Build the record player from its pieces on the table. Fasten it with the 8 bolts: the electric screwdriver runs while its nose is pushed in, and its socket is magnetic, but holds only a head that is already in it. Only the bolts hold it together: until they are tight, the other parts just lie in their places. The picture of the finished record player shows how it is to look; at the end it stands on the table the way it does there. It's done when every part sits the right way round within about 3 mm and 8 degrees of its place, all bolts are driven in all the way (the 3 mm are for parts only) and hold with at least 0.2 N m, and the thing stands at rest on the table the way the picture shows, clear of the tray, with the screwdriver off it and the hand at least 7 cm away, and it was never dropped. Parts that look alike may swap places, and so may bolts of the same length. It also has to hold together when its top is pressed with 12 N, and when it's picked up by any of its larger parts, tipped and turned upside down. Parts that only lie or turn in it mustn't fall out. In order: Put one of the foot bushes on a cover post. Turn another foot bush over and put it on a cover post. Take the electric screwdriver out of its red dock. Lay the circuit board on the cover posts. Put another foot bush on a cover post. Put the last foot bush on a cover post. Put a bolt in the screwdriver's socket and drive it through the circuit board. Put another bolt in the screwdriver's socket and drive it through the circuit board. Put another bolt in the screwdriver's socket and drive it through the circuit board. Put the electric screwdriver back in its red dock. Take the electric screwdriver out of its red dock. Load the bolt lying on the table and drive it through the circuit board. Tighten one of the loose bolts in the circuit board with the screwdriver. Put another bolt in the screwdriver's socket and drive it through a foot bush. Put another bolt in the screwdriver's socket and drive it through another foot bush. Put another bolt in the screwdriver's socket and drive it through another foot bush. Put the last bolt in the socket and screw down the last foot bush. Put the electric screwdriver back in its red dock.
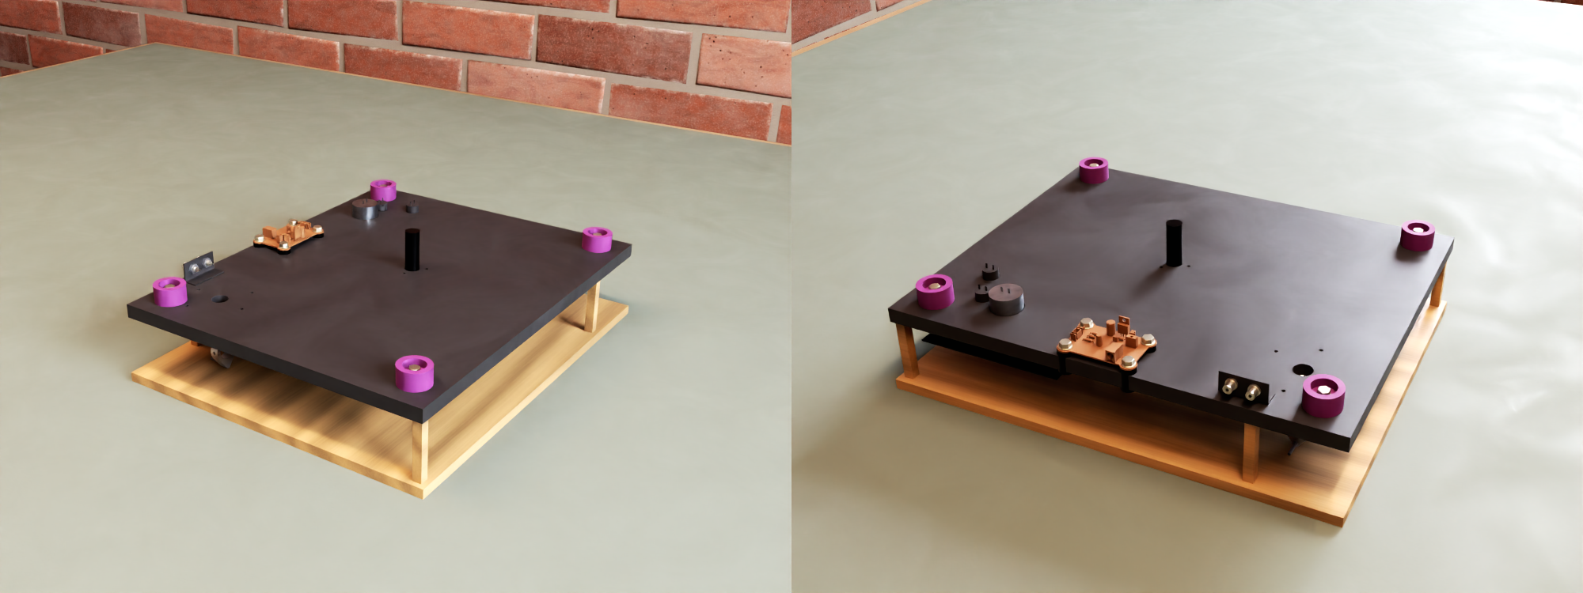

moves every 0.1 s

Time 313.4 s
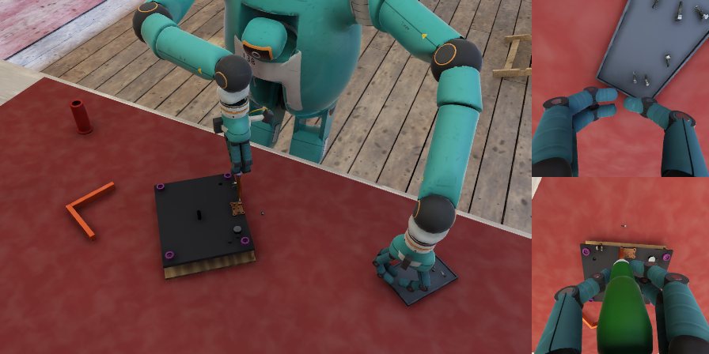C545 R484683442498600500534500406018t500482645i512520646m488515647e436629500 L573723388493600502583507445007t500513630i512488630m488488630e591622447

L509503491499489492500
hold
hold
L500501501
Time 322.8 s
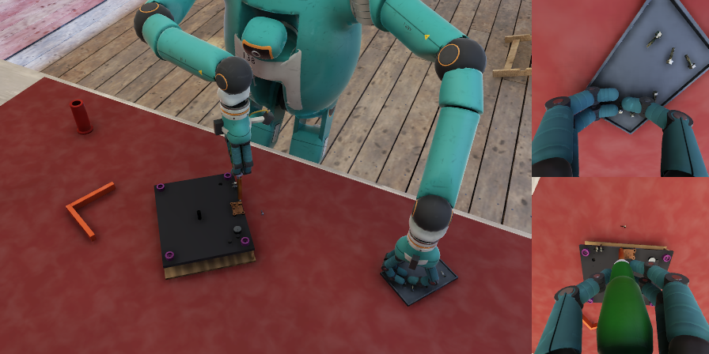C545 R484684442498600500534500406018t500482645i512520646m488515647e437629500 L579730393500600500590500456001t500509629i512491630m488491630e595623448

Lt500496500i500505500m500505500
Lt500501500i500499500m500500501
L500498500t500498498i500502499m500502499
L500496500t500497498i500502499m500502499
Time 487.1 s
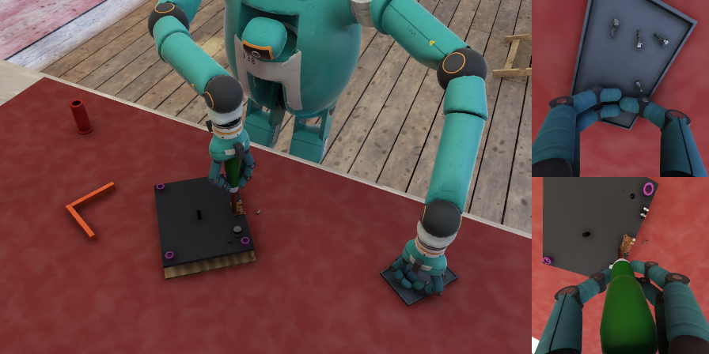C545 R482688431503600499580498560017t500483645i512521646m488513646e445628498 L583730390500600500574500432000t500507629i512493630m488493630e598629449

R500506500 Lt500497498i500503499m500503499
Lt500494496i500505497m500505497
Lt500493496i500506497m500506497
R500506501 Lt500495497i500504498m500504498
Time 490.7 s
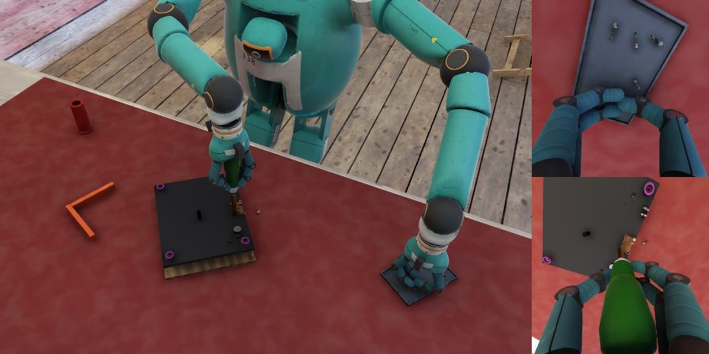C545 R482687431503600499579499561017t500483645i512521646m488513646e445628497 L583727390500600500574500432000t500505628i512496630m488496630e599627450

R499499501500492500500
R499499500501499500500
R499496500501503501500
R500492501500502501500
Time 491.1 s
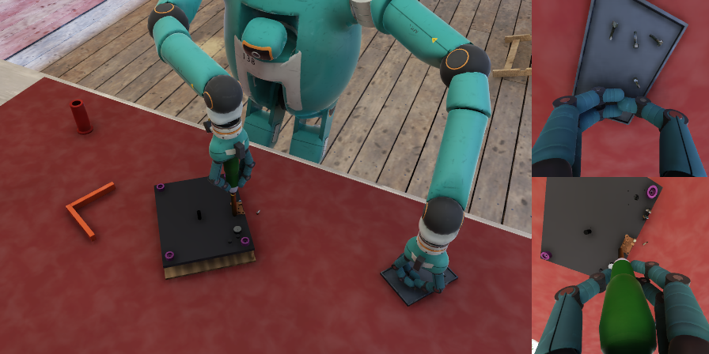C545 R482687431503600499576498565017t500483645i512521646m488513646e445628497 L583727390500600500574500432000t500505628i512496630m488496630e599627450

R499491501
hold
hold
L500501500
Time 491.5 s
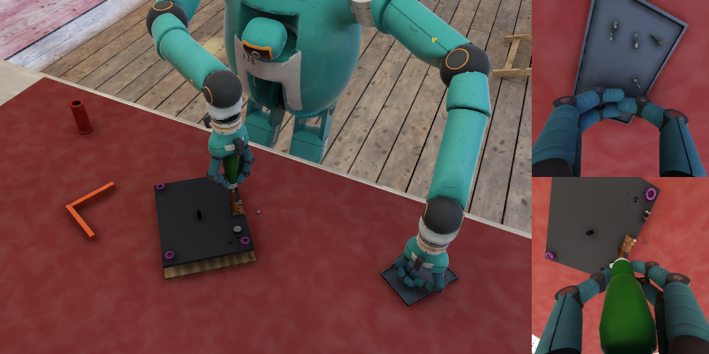C545 R482685431502600499577499564017t500483645i512521646m488513646e445627498 L583727390500600500574500432000t500505628i512496630m488496630e599627450

R501500500
hold
hold
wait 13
R500499500 L499500501500501501500
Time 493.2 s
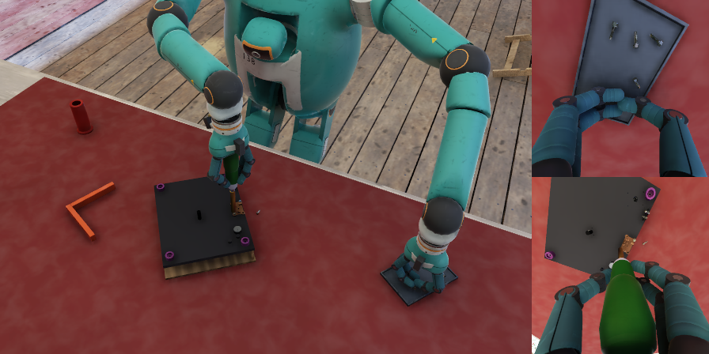C545 R482685431502600499576499564017t500483645i512521646m488513646e445627497 L583727390500600500574500432000t500505628i512496630m488496630e599627450

R500497500 L493497505501507505500
R501494501 L486494511501513511500
R507486502500500498500 L479492516501520517500
R516478503499500496500i500475489 L473491521500525521500
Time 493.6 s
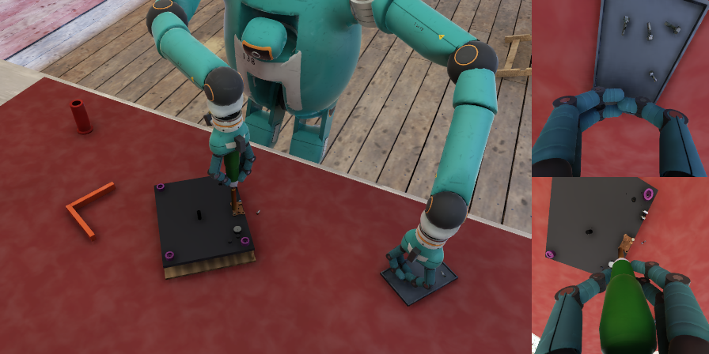C545 R483682431503600499576498564017t500483645i512521646m488513646e445626497 L576725394485599503558511420000t500505628i512496630m488496630e604626452

R530475505499500494500e506487499 L470490524498527523500
R541476507499500492500 L469489524495527524500
R547476508498500491500 L468490524493526524500
R546479509498501491500 L468492525492525525500
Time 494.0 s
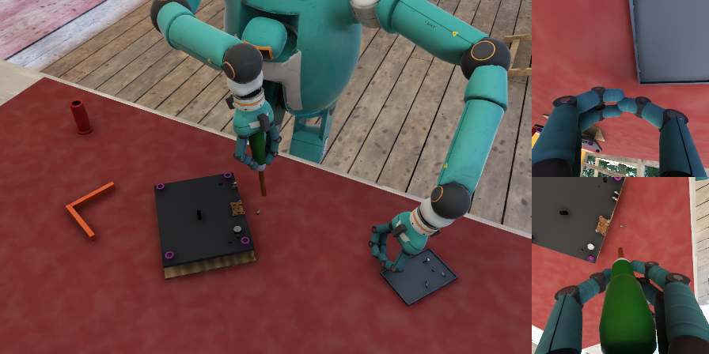C545 R500671434515599497576491564017t500483645i512521646m488513646e449621497 L562720405454588509516519403000t500505628i512496630m488496630e613628458

R539489508499500492500 L468492524489524526500
R529500506499500494500 L468491523487522526500
R515506503 L468491522485520526500
R505507500500500499500 L467491522484519527500
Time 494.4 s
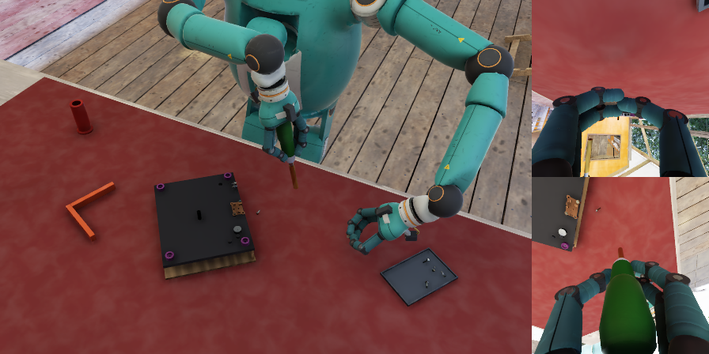C545 R513670436523597495575486564017t500483645i512521646m488513646e452623496 L547716416427567515478498402000t500505628i512496630m488496630e618634462

R500505499 L468492523482517527500e504524507
L468493523481515527500i500502499m500502499
L468493523479513527500t500498499
L467493524478510528500t500497498m500503499
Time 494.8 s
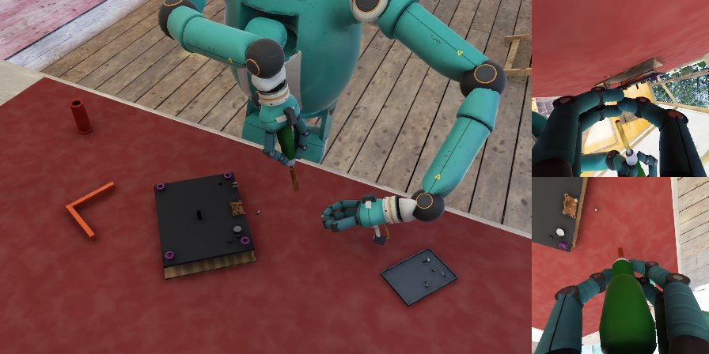C545 R513671436523597495575486564017t500483645i512521646m488513646e452624496 L532712426409538519465459416000t500505628i512496630m488496630e619646466

L468494524478508528500i500503499
L469494522479506527500t500496498
L475494517482503522500i500504498m500503498
L482495513486501516500t500495497m500504498
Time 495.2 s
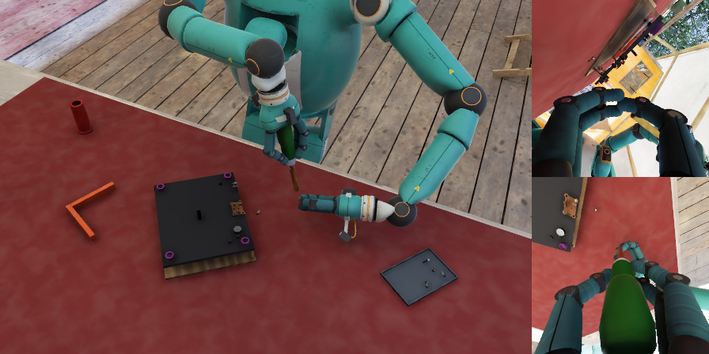C545 R513671436523597495575485564017t500483645i512521646m488513646e452624496 L519708435402507521481425436000t500504628i512497630m488496630e616663471

L490497508492500509500
hold
Li500504498
L500500500
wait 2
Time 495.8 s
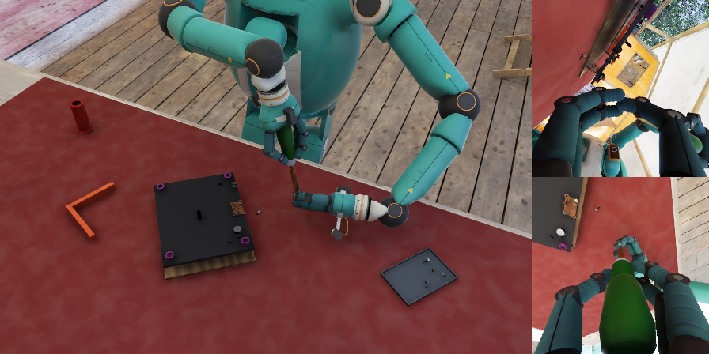C545 R513671436523597495575485564017t500483645i512521646m488513646e452624496 L516707437402500520487420442000t500504628i512497630m488497630e615667473

hold
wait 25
R499501501
R497503503
R495505504
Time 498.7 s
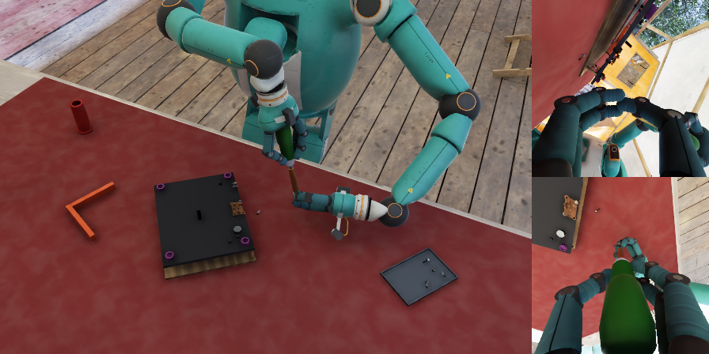C545 R512673437523597495575485564017t500483645i512521646m488513646e451624496 L516707437402500520487420442000t500504628i512497630m488497630e615667473

R495506504
R497505503e494501501
R499504502
R500502500
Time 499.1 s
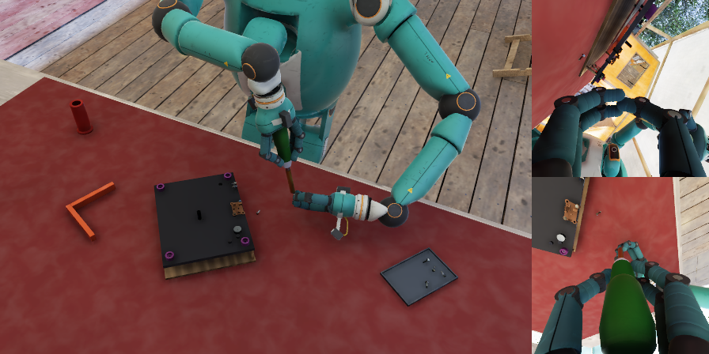C545 R511675438523597495575486564017t500483645i512521646m488513646e448626497 L516707437402500520487420442000t500504628i512497630m488497630e615667473

hold
hold
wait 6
R501499500
R502499500m500491497
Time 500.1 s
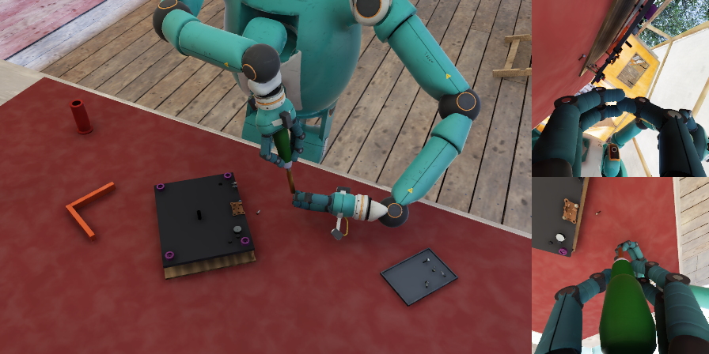C545 R511675438523597495575485564017t500483645i512521646m488513646e449626497 L516707437402500520487420442000t500504628i512497630m488497630e615667473

R502499500
R502500500
R504499499501500502500
R507499497503500506500
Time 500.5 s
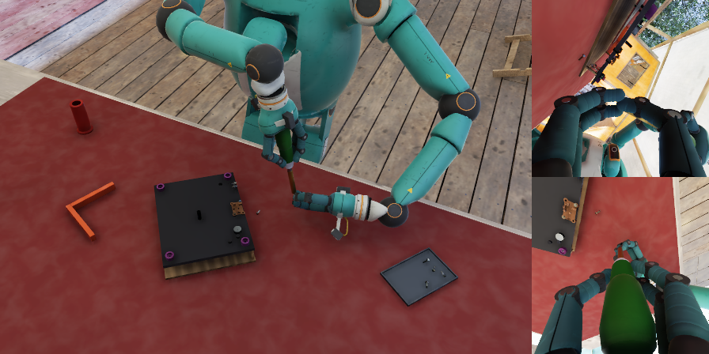C545 R513675437521598496576486564017t500483645i512521646m488513646e451625497 L516707437402501520487420442000t500504628i512497630m488497630e615667473

R510499495504503508500
R510499495505506509500
R508499496505516508500
R506499498505529507500
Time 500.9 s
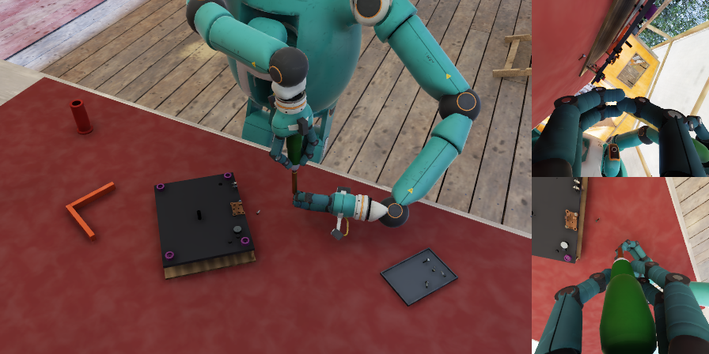C545 R516675435508600502588492548017t500483645i512521646m488513646e468621496 L517707437402500520488420442000t500504628i512497630m488497630e615667473

R502500499504539506500
R500500500502546504500
R498500501501549502500m500491496e494498499
R497499502501550502500
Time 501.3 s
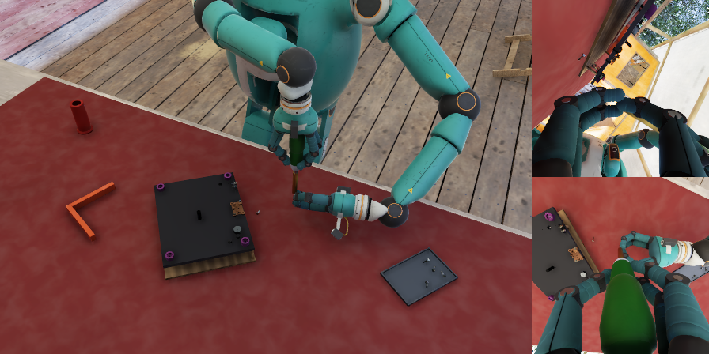C545 R516675436504600501598497480017t500483645i512521646m488513646e472620497 L516707437402500521488420442000t500504628i512497630m488497630e615667473

R498499502501550502500
R499500503502550501500
R500499503502550501500
R500499502501550502500e500497500
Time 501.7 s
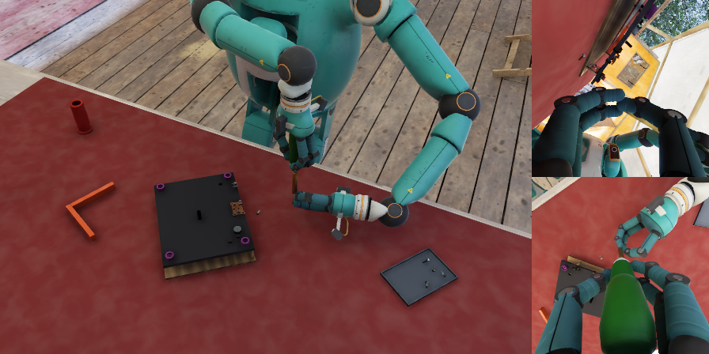C545 R515675437502600501556500417017t500483645i512521646m488513646e471621497 L516707437402500521487420442000t500504628i512497630m488497630e615667473

R501499502501536501500
R500499501500512500500
R500499500500498499500
R500498500
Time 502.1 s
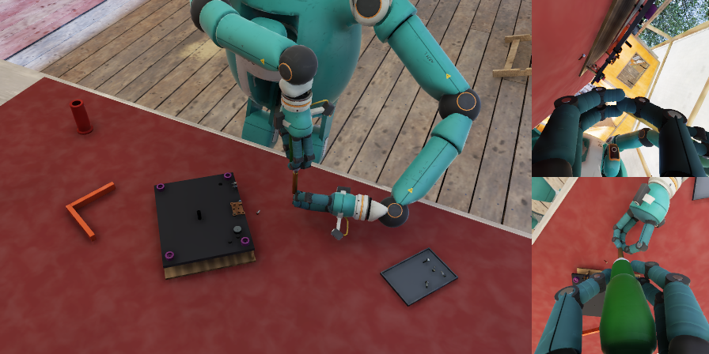C545 R515675437501600501540500408017t500483645i512521646m488513646e470620497 L516707437402500520487420442000t500504628i512497630m488497630e615667473

R500497501
hold
R500498500
hold
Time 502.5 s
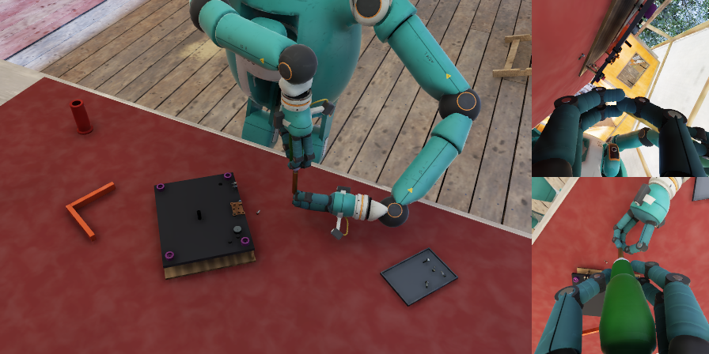C545 R515675437501600501540500408017t500483645i512521646m488513646e470620497 L516707437402500521487420442000t500504628i512497630m488497630e615667473

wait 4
Li500503498
Lt500499499i500501499m500501499
Lt500505500i500495500m500495500
Lt500510501i500490501m500490501
Lt500510502i500490501m500489501
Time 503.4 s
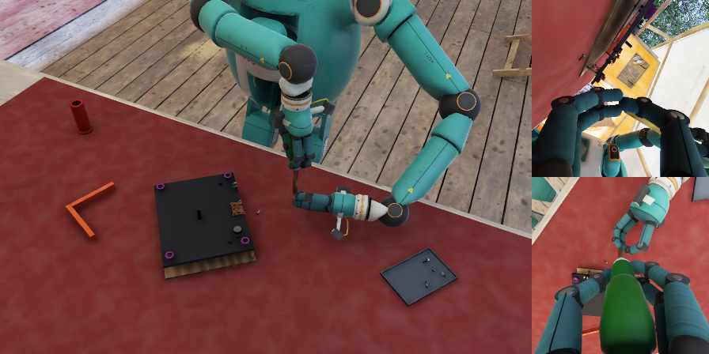C545 R515674437501600501540500408017t500483645i512521646m488513646e470620497 L516707437402501520487420442000t500508628i512493630m488493630e615667473

Lt500507501m500491501
Lm500496500
Lm500499500
hold
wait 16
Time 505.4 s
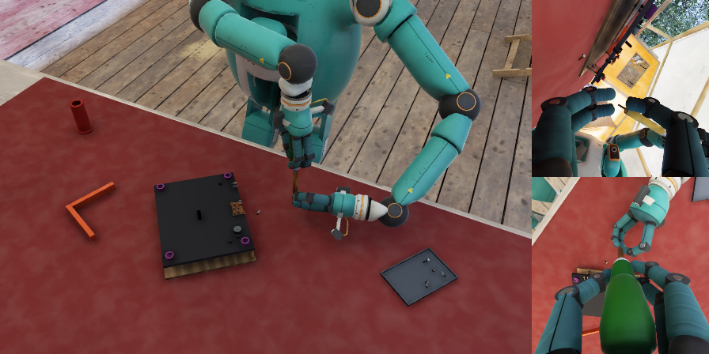C545 R515674437502600501540500408017t500483645i512521646m488513646e470620497 L516707437402500520487420442012t500515629i512486631m488486630e615667473

R500494500 L502500500
R499487500 L504500499
R488486501500500501500 L508500498
R474489502499500501500 L511500498t500497500i500503500m500502500
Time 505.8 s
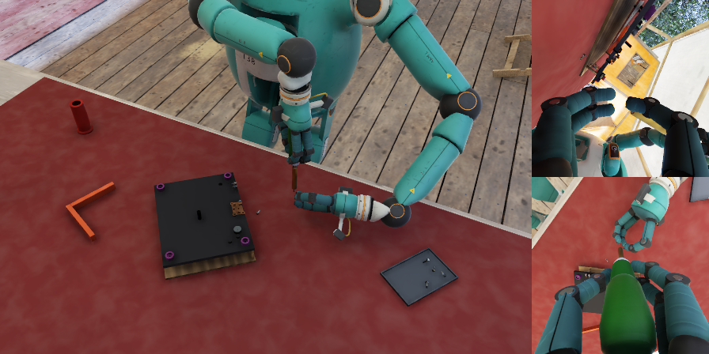C545 R513670437501600501540501408017t500483645i512521646m488513646e468618496 L518707437402500520487420442012t500515629i512486631m488486630e616666473

R460498504 L518500496495501498500t500498499i500501499m500501499e507489499
R451507506499500500500 L527501492487501495500t500495498i500504498m500503499
R447512507498500501500e445507506 L534503488478502490500t500493496i500505497m500505497
R447514507 L538506487470504486500t500493496i500506497m500506497
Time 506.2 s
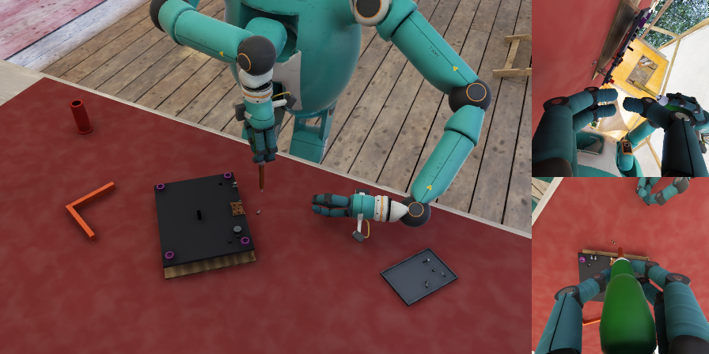C545 R493673439500600498540498408017t500483645i512521646m488513646e445620497 L530708433403513521479412458004t500510627i512490629m488488629e621659473

R456516505499500501500 L539505485466507485500m500505498
R467521503 L539507484466510484500t500498500i500503500m500503500
R482519501 L538506483467512484500t500505504i500497503m500498503
R494514500 L537505484469514484500
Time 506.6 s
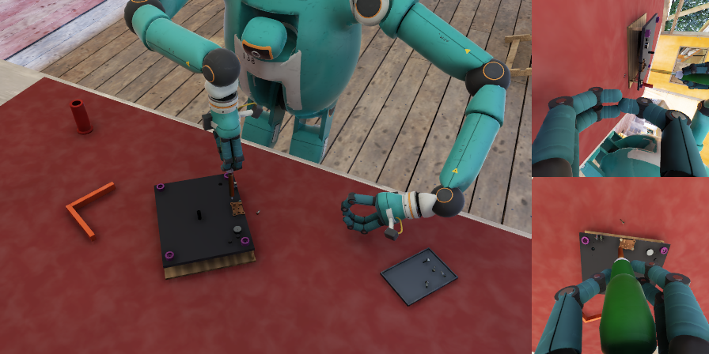C545 R478681441499600497540498408017t500483645i512521646m488513646e432625501 L547712426413545519456411511000t500507626i512493628m488493628e626647473

R500507500 L537506485470517483500
R501502500 L536507485471519483500
L535507486473521482500
L536506485475523482500
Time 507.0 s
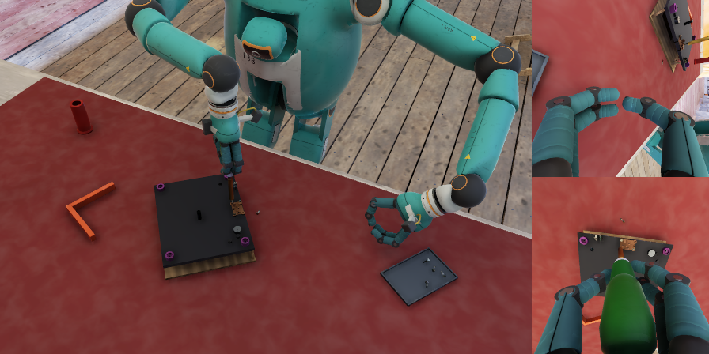C545 R478683441499600497540498408017t500483645i512521646m488513646e432626501 L564715419433573514447440560004t500511629i512490630m488490630e628638472

L535506485477525482500
L535508485479526481500e497486494
Re499497500 L535508485482528480500
L536507485484529480500
